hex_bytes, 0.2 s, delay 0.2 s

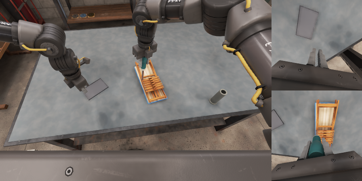R 43 502 486, 0 100 2, 86 -1 50, 34. L -263 542 341, 0 100 0, 71 0 -70, 9. Base. Head 0 58. Camera 695, 0 85 53, 100 0 0

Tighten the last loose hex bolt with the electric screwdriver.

80D813803800800800FFF800800800800800800E95800800800800800
